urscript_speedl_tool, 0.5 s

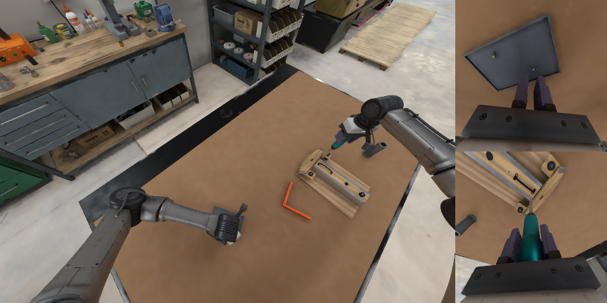R 487 523 366, 0 100 3, -100 0 -1, 34. L -1 725 35, 0 100 0, 63 0 -78, 14. Base. Head 0 60. Camera 767, 0 87 50, 100 0 0

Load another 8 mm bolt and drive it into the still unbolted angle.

speedl(in_tool([-0.001, 0.000, 0.005, 0.00, 0.00, 0.00]), a=5) # right
rq_move(255) # right
speedl(in_tool([0.000, 0.000, 0.000, 0.00, 0.00, 0.00]), a=5) # left
rq_move(216) # left
set_base([0.000, 0.000, 0.000])
set_head([0.00, 0.00])
